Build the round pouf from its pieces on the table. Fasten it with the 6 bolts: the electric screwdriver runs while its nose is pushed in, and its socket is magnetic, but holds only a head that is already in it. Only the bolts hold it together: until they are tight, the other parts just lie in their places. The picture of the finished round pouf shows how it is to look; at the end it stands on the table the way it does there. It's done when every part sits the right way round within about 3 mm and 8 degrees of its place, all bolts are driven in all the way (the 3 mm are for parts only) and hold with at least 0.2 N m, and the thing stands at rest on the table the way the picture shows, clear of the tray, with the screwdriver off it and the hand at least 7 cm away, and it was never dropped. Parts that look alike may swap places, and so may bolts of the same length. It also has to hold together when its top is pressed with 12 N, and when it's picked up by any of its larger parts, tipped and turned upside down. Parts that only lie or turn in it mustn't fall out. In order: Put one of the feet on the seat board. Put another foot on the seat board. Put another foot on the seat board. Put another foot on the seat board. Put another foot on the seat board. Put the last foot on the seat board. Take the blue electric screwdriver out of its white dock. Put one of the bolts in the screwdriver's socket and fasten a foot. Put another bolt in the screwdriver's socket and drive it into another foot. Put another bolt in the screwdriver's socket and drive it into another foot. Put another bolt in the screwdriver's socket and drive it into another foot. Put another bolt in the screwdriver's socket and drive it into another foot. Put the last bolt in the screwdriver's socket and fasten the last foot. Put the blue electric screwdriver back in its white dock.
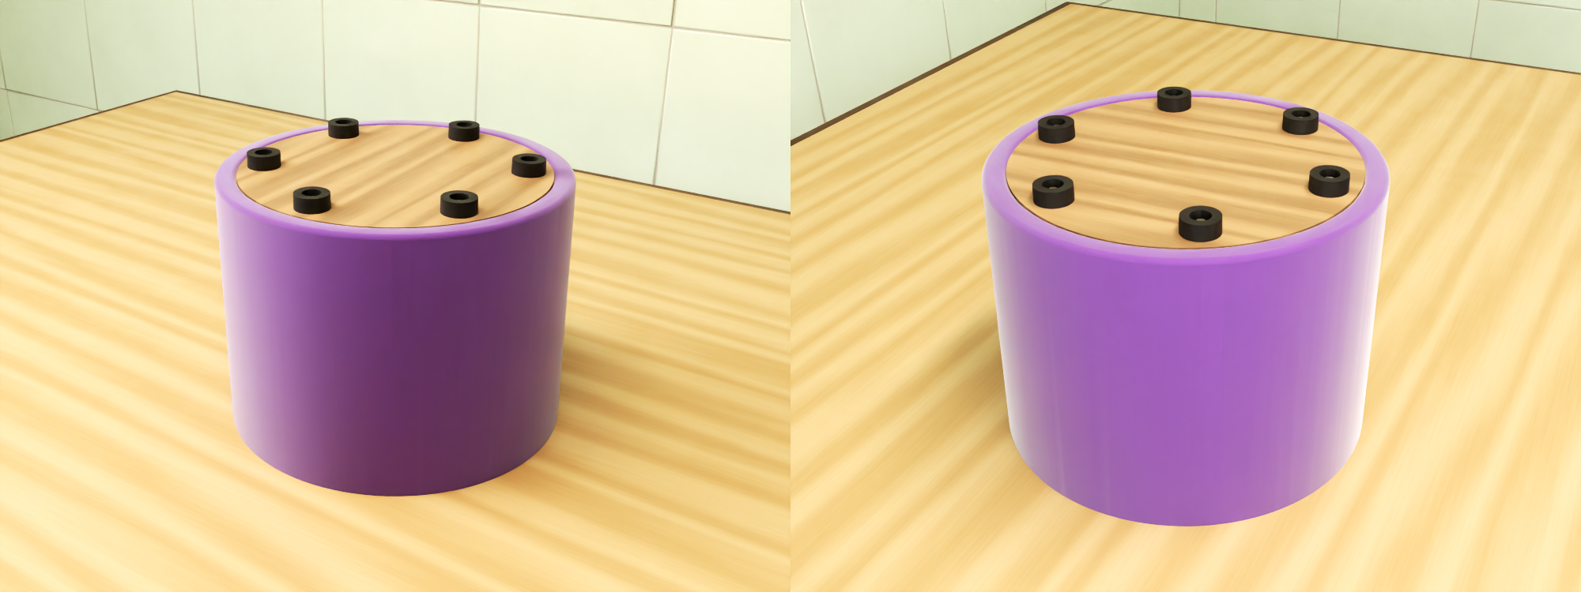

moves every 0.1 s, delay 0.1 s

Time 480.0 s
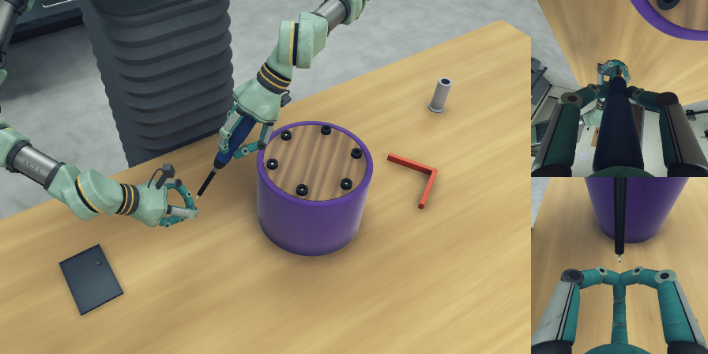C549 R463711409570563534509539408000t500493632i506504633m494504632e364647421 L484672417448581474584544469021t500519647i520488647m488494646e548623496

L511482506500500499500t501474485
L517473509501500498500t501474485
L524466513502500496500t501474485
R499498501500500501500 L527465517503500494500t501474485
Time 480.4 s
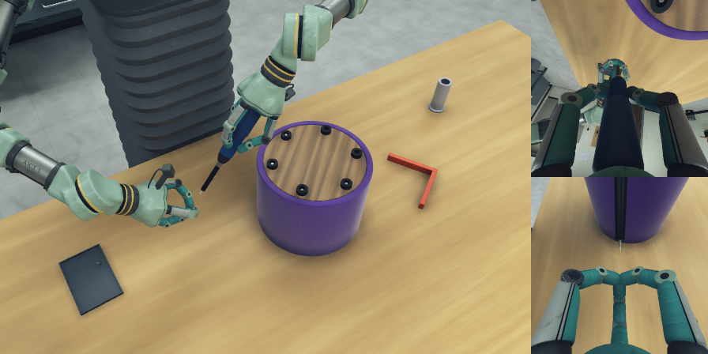C549 R463711409570563534509539408000t500493632i506504633m494504632e364647421 L486669418449582474585544469021t500519647i520488647m488494646e550620497

R494499500500502504500 L530466519504500492500t501474485
R488501497501504507500t500503498i496497497m504498498 L531469520504500490500t501474485
R479504495501507512500m504498497 L533473520505500489500t501474485
R472508493502509516500t500504498e494481493 L534478521505500489500t501474485
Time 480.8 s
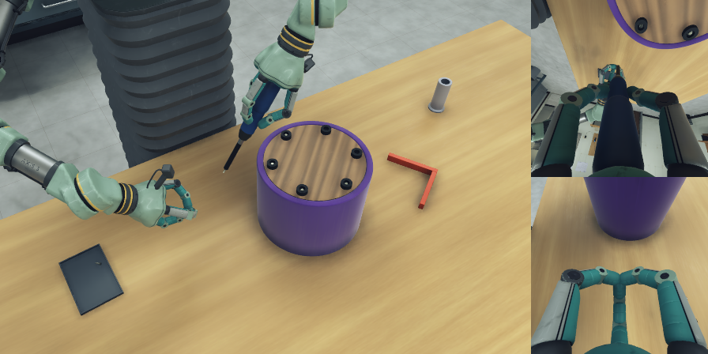C549 R462711408569565533507540408000t500493632i506504633m494504632e364646421 L496657423455586477588538471021t500519647i520488647m488494646e554608501

R465510492502512520500t500503498i497497497m503498498 L535482521505500489500t501474485
R460511491502514523500t500500499i500499499m501500499 L536486521505500489500t501474485
R458512490501515524500t500497500i503501500m498501500 L536488521506500488500t501474485m526512481
R457512488500516524500 L536490522506500488500t501474485
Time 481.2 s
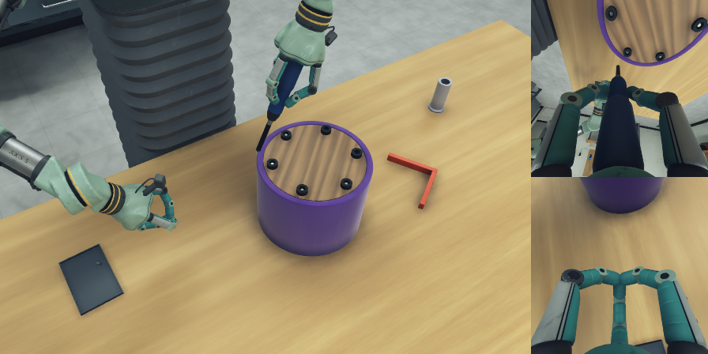C549 R449715405556579527485541410000t500492633i506504633m493504632e360638419 L510650431469593482593526473021t500519647i520488647m488494646e558598506

R456512487499516523500t500497500i503502500m497502500 L537491522506500488500t501474485
R455512488498517523500t500498500 L537493523505500488500t501474485
R455512488497518522500t500498500i502501500m498501500 L536494523505500488500t501474485
R455512488496518522500t500498500i502501500m498501500 L534495523505500489500t501474485
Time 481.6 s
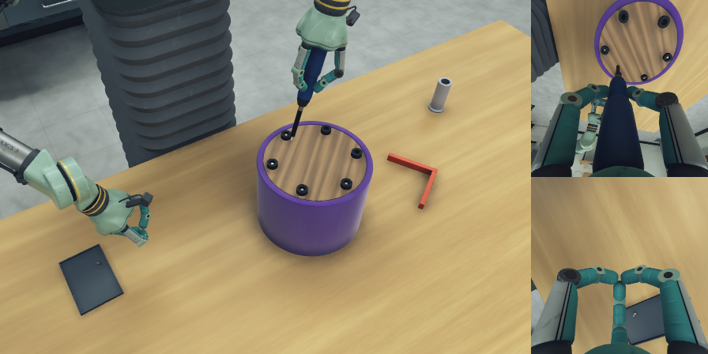C549 R433721400536592517457533416006t500489632i510506633m491506632e356632418 L524648438483598489596514475021t500519647i520488647m488494645e560591511

R456513490495518521500t500498500 L531499522505500490500t501474485
R458514491494518520500m498501500 L528503519504500491500t501474485
R462516493494516517500t500499500 L521508514503500493500t501474485i469522476
R468517494495513514500 L513512510502500496500t501474485
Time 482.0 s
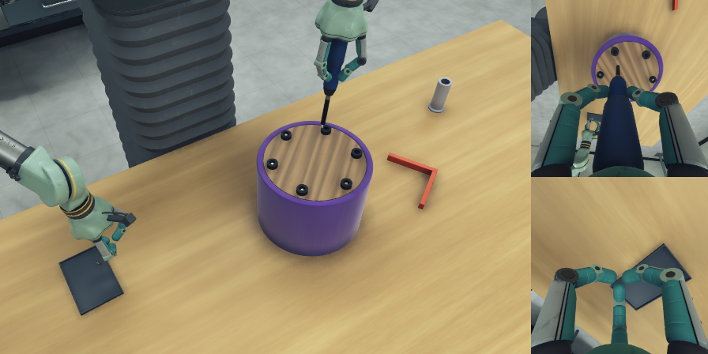C549 R419725396517598508435517425010t500487633i511507633m489506632e355630418 L534648445494600494597505475021t500519647i520488647m489494645e561587516

R477518496496509510500 L506512506t501474485
R487518497497505506500 L501510503501500499500t501474485
R494514499 Lt501474485
R498509501 Lt501474485
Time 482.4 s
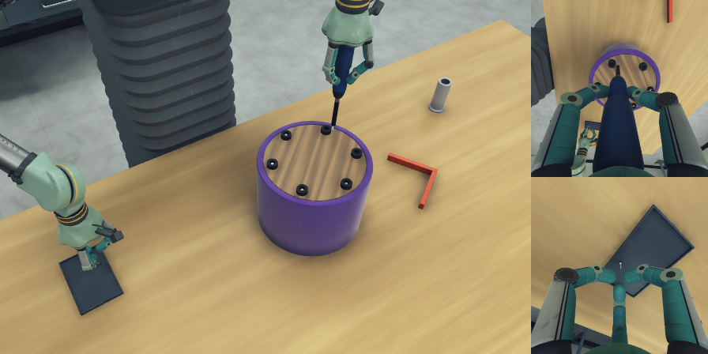C549 R408732393501600501423501436012t500486633i512507633m488507632e356632418 L539652448498600496597501475021t500519647i520488647m488494645e562589518

R499504502 L499498501t501474485
R500501502 Lt501474485
Lt501474485
L500498501t501474485
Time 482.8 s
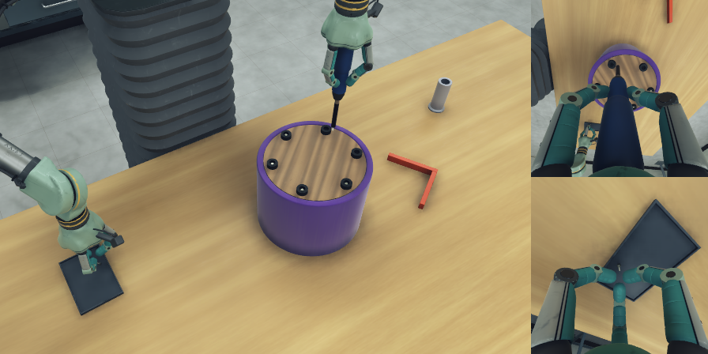C549 R407736393500600500423500436012t500486633i512507633m488507632e357633418 L539653448499600497597500475021t500519647i520488647m488494645e562589517

Lt501474485
Lt501474485m526512482
Lt501474485
Lt501474485
Lt501474485
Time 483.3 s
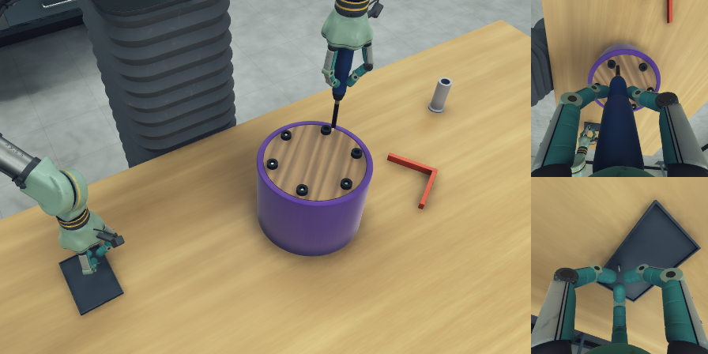C549 R407736393500600500423500436012t500486633i512507633m488507632e357633418 L539653448499600497597500475021t500519647i520488647m488494646e562589517

Lt501474485
Lt501474485
Lt501474485
Lt501474485
Lt501474485
Lt501474485
Lt501474485
Lt501474485
Lt501474485
Lt501474485
Lt501474485m525512482
Lt501474485
Lt501474485
Lt501474485
Lt501474485
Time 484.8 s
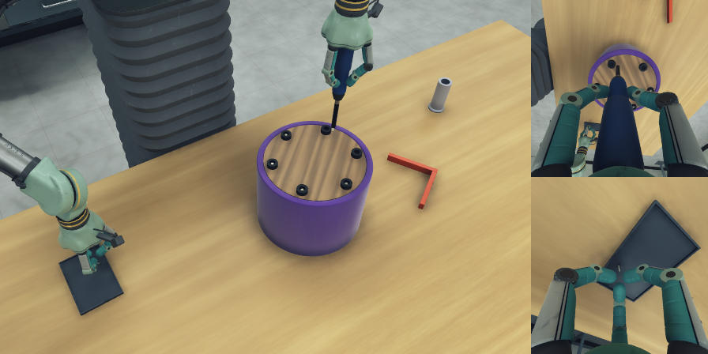C549 R407736393500600500423500436012t500486633i512507633m488507632e357633418 L539653448499600497597500475021t500519647i520488647m488494646e562589517

Lt501474485
L498498503t501474485
L496498506t501474485
L493500509t501474485
L491501512t501474485
L492503511t501474485
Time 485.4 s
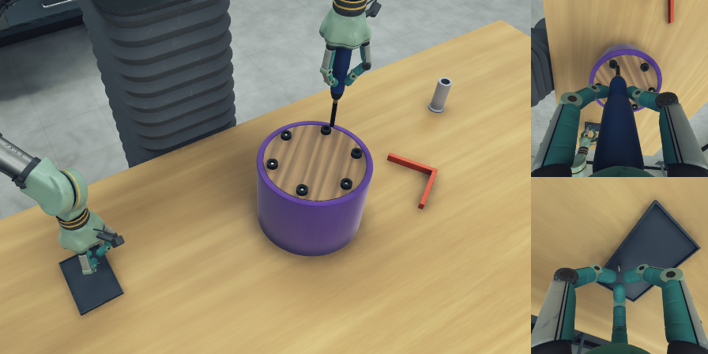C549 R407736393500600500423500436012t500486633i512507633m488507632e357633418 L539654449499600497597500475021t500519647i520488647m488494646e563589518

L495504508t501474485
L497503504t501474485
Lt501474485
Lt501474485
